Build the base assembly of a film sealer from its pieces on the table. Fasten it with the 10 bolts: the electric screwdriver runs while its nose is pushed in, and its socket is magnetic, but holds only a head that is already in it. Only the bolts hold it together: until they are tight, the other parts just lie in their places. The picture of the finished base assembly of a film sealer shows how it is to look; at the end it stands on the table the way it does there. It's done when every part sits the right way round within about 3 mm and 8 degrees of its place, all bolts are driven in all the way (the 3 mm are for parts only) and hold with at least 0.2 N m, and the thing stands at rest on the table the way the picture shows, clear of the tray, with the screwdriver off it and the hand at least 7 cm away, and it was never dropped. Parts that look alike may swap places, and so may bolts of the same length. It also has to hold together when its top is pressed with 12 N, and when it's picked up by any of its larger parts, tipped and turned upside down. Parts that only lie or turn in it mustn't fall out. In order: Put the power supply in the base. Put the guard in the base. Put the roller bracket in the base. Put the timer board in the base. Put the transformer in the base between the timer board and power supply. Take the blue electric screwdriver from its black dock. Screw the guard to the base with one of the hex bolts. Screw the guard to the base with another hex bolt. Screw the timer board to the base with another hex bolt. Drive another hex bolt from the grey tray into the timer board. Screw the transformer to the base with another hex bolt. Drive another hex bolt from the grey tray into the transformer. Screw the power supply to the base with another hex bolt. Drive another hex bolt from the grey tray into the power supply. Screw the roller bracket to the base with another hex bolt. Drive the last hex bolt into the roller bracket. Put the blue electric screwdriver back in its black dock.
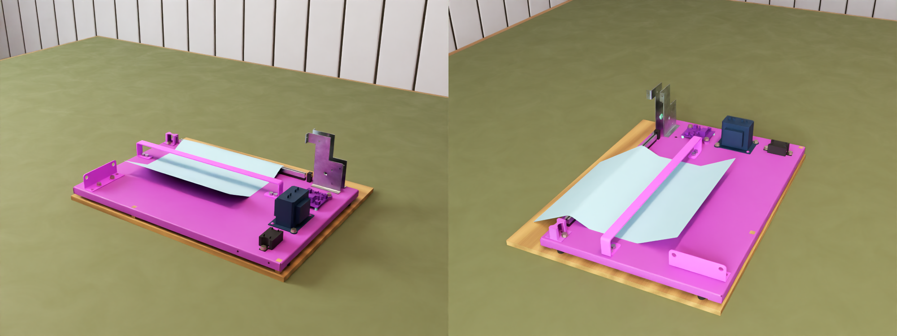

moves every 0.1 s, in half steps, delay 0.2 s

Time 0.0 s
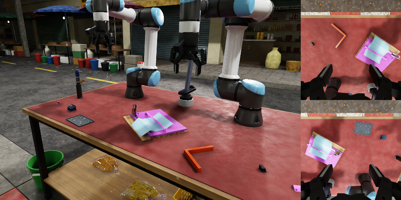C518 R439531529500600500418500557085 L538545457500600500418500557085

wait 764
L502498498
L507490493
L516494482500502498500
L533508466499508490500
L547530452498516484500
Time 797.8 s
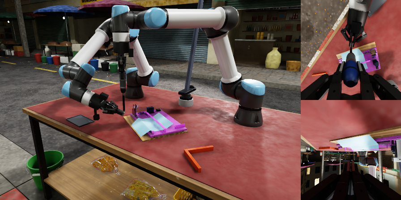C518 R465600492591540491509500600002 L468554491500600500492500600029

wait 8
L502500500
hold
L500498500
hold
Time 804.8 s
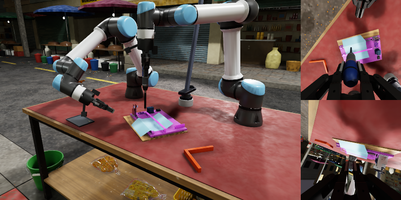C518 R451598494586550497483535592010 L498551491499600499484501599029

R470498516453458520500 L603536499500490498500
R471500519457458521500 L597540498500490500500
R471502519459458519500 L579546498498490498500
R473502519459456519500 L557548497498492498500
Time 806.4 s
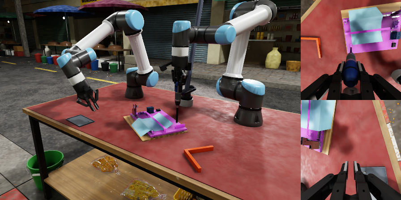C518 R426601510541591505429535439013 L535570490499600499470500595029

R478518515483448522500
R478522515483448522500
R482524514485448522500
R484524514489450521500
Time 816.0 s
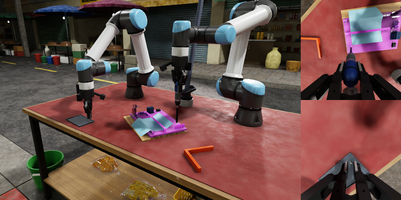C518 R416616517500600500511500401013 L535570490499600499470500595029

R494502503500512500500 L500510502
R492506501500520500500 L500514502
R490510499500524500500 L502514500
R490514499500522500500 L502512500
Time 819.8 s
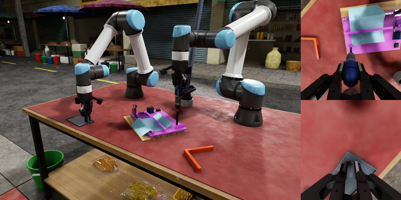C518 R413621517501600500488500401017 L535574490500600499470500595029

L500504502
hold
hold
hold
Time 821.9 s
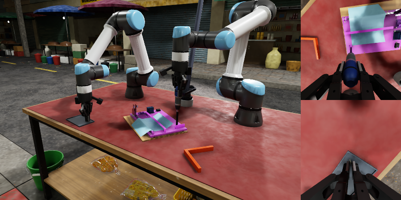C518 R413621517501600500488500401006 L535575490500600499470500595029

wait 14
R500498498 L500500500
R500496498 L500504500
R500492500 L500508498
R500490500 L500508498
R492488499 L500510500
R482490500
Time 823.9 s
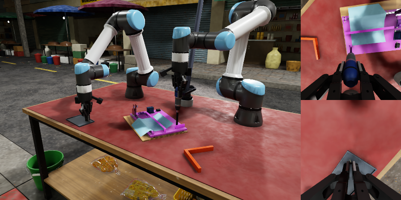C518 R413620517501600500488500401006 L535576490500600500470500595029

R471494502
R465498504
R467502504
R473506503
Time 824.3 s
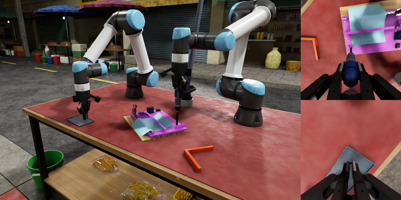C518 R409618517501600500488500401006 L535577490500600500470500595029

R482510502
R492510501500500502500
R498508500
R500508500 L500506500
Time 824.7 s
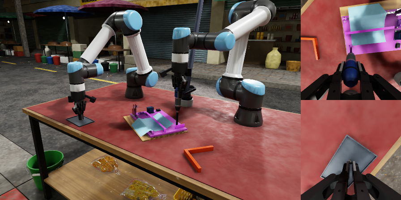C518 R403619518501600500488500401006 L535577490500600500470500595029

R502506500 L500508500
R502504500
hold
R500502500
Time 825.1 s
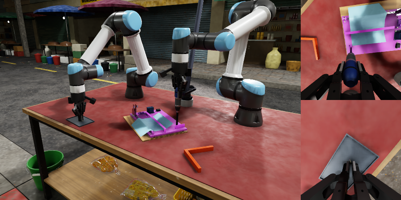C518 R403621518500600500488500401006 L535577490500600500470500595029

hold
R500504500500500500514
R500504502500500500511 L500506498
hold
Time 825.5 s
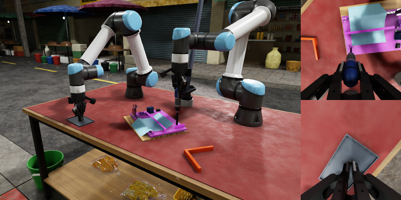C518 R403621518500600500488500401006 L535577490500600500470500595029

R500500500
L500506500
hold
hold
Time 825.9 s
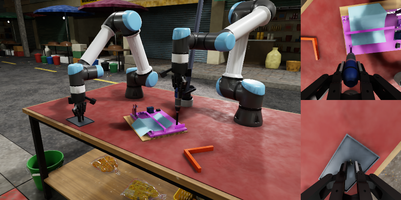C518 R403621518500600500488500401017 L535577490500600500470500595029

R500498500 L500506500
R500494498
R502490498501500496500 L502508500
R506486499499500492500
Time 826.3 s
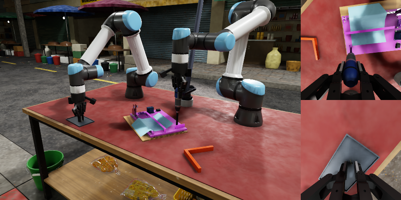C518 R403621518500600500488500401017 L535577490500600500470500595029

R510482499498502488500 L500506502
R512480498498502482493
R512484498498500482500 L500506500
R510490497498500484500
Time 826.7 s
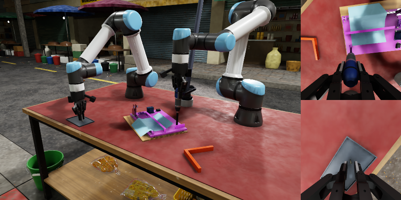C518 R404618518506600499488500401017 L535577490499600500470500595029

R508494497497500490500
hold
R500500500500500498500
L500506500
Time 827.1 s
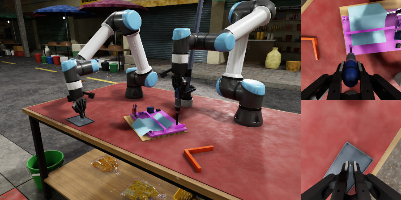C518 R407615517517599498488500401010 L535577490500600500470500595029

hold
hold
L500506500
hold
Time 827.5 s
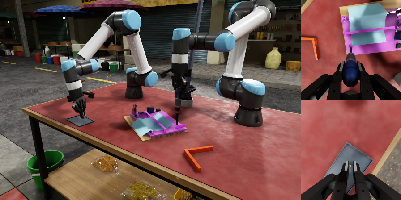C518 R407615517517598498488500401010 L535577490500600500470500595029

hold
hold
hold
L500502500
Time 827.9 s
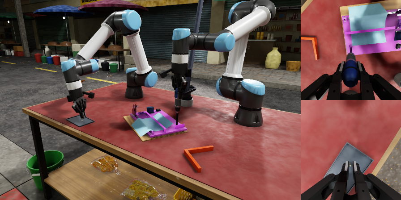C518 R407615517517598498488500401010 L535577490500600500469500595029

L500496500
L500494500500498500500
L500496500500494500500
L500494500500492500500
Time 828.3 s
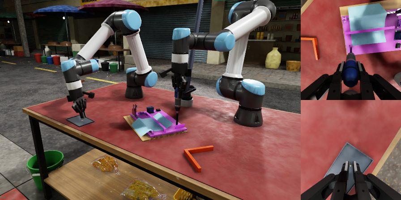C518 R407615517517598498488500401010 L535577490500600500470500595029

L500492500500490500500
L500492500500490500500
hold
L500498500
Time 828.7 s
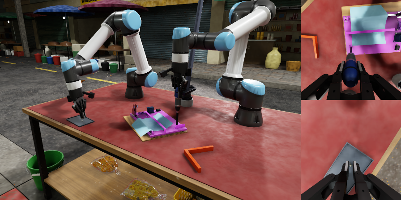C518 R407615517517598498488500401010 L535576490500600499465500593029

hold
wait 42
R500500500500496500500 L500494500
R500502502500488500500 L500488500
R500508502500480500500 L500484500
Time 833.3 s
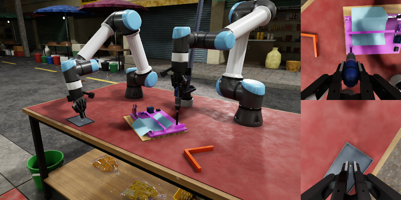C518 R407615517517598498488500401010 L535576490500600500462500593029

R500512502500472500500 L498480498
R502516502500472500500 L498474498
R502516502500476500500 L500472498
R502516502500484500500 L500478500
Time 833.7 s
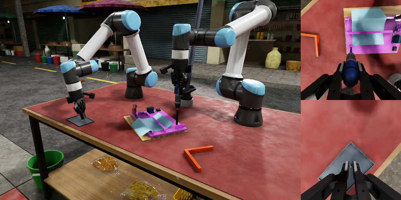C518 R407617518518598501505500400010 L535572490500600499462500593029

R500512502 L498484500
R500508502500498500500 L498488500
R502504500
R502504500
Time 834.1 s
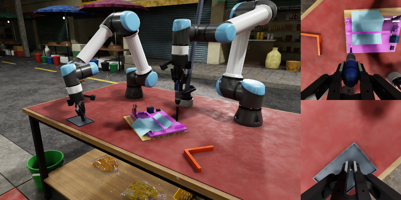C518 R407620518518598503514500401010 L535568490500600499462500593029

hold
R502504502
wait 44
R502504500500500500495
R502504500500500500495
R502504502500500500495
hold
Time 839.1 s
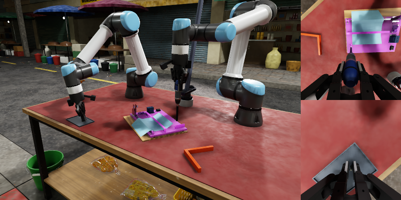C518 R407621518517599502515500401010 L535567490500600499462500593029

hold
hold
R502504500502500498492
hold
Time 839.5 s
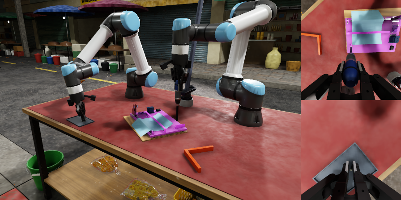C518 R407621519517599503515500401002 L535567490500600499462500593029

hold
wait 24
L500498500
R502498500 L498488502
R502492498 L492476501
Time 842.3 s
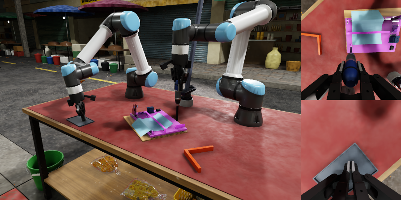C518 R407621518517598503515501401002 L535567490500600499462500593029

R500480498 L476462499500502500500
R500468498500504500500 L460452497500506500500
R505462495503518494500 L437448500500508500500
R513464492508536487500 L417450503500508500500
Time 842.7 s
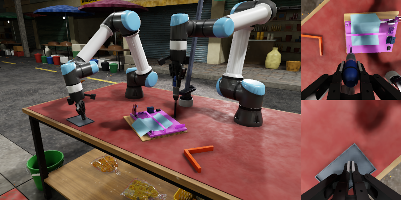C518 R407618518517598503515501401002 L531561490500600499463501593029

R519468490512546481500 L409458504500510500500
R522472487515552480500 L407464502500510502500
R528476483519554480500 L405470502502510502500
R534480484521554480500 L407474504502508500500
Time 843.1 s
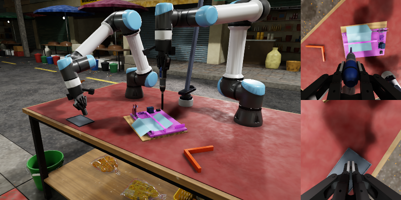C518 R411610516527596503487507401002 L513551491500600499470501595029

R537482483523554479500 L403478504500508500500
R537484481523552479500 L401484503500510502500
R537484481527552479500 L397490503500510502500
R537486481529552480500 L401494501500508502500
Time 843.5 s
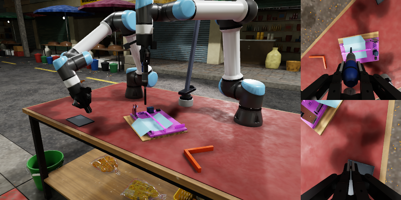C518 R418605512542591503451526417002 L492546491500600499477501597029

R537488481531552480500 L411504501502508502500
R535488480533552480500 L430512499502506502500
R537490481535550480500 L458516497
R539492483535548480500 L482516498
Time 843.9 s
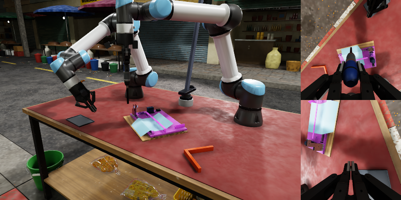C518 R426602508556583503429550450002 L471546492500600499483501599029

R537492483539548481500 L494510499
R535492482539546481500
R536494484541546481500
R538494485543546481500
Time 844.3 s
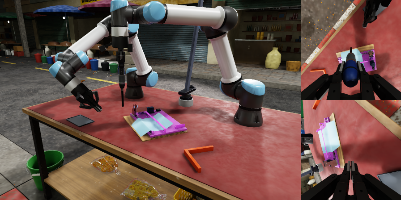C518 R434600504568573502427568495002 L467549491499600499483501599029

R538496485545544482500
R536498484547542482500
R536498484547540480500
R536496486547538480500
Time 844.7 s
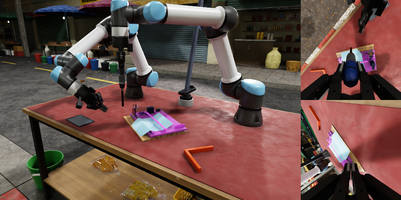C518 R443599501578563500443570542002 L467549491499600499483501599029

R536498484551538480500
R537500483551538480500
R539502483553536481500
R539502483553534481500
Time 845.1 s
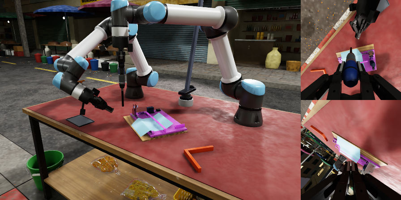C518 R451599497586552498470553579002 L467549491499600499483501599029

R538504485555534481500
R536506486555532481500
R532508490540524485500
R527508491525514491500
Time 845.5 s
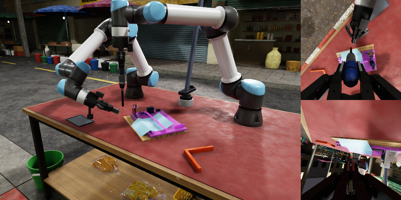C518 R460599494591541494499517599002 L467549491499600499483501599029

R519504494511506495500
R510504497502502498500
hold
hold
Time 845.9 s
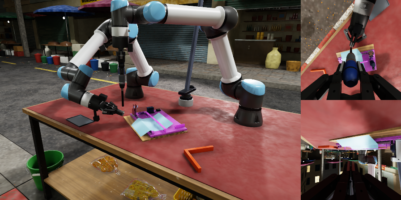C518 R465601492593536492509500600002 L467549491499600499483501599029

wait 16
L500500500
L502502502
L504506502
L504510502
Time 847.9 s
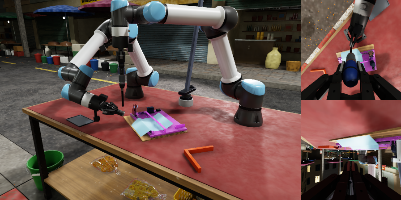C518 R465601492593536491509500600002 L467549491499600499483501599029

L504514501
L502516500
L502516500
L502514500
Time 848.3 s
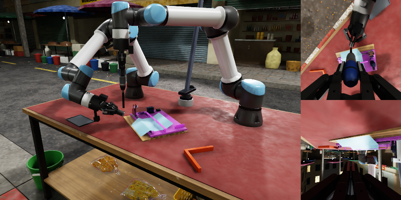C518 R465601492593536491509501600002 L468551492499600499483501599029

R500498500 L500508500
L500504500
L500502500
hold
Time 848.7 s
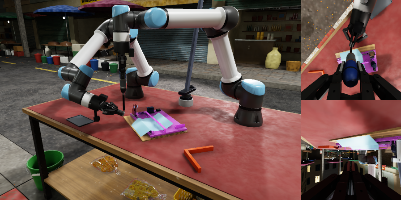C518 R465601492593536492509500600002 L468554492499600499483501599029

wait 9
L500500500
L500504500
L500504500
hold
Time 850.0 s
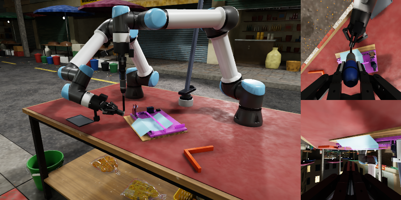C518 R465601492593536492509500600002 L468555492499600499483501599029

hold
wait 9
R500502500500500500514
R500502500500500500504
hold
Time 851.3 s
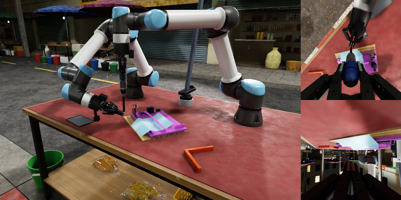C518 R465601492593536491509501600002 L468556492499600499483501599029

hold
hold
hold
hold
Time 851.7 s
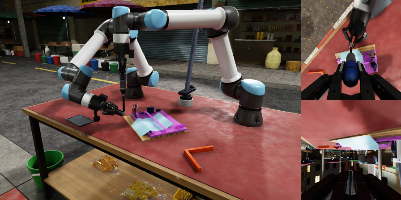C518 R465601492593536492509501600010 L468556492499600499483501599029

hold
hold
hold
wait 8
R496500499
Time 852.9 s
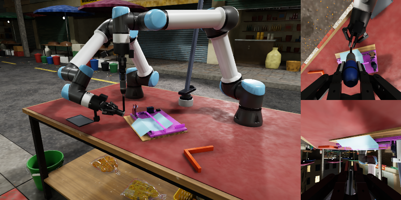C518 R465601492593536491509501600010 L468556492499600499483501599029

R490500499 L502494500
R476498501 L508486501
R461490505 L518476500
R450474514500500498500 L538474501
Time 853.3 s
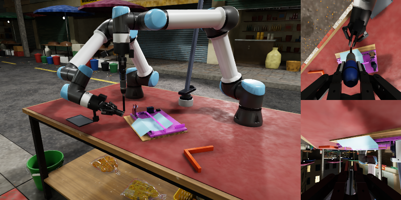C518 R463601492593536492509500600010 L469555492499600499483501599029

R444458529502500496500 L562476502500496500500
R448446546503498492500 L582484505500492500500
R458438559503498490500 L594494506500490498500
R465438570504498488538 L598504507500490498500
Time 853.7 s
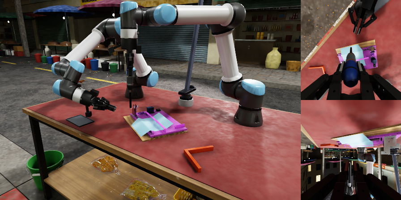C518 R452594497593534491509499600010 L479550492499600499481500598029

R468438575502498486500 L596508504498490498500
R474442575500498484500 L597510500498490498500
R480444578500496484500 L601514499500490498500
R485442583500496482500 L603520499500490500500
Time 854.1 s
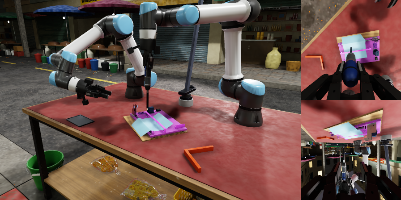C518 R444581512596526492509497600048 L500552493499600499474501597029

R489442585498498482500 L601524501500490498500
R494442590496500481500 L600530503500490498500
R501442589496500481500 L596536506500490498500
R514448578496500481500 L582542506498490498500
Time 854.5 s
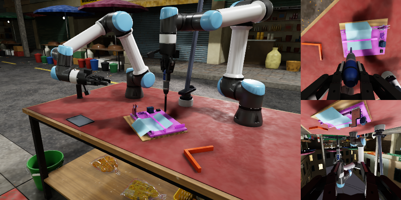C518 R441568530599514491509498600048 L523557493499600499466500594029

R529458560496498483500 L566546504498492498500
R535472539498498488500 L544542500
R532484518 L522530499500498500500
R521494507 L508516497
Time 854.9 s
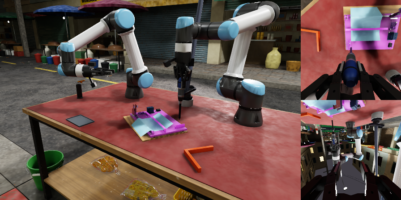C518 R446558545599502490510500600048 L540567494499600499461501592029

R510498501 L502506498
hold
R500500500
hold
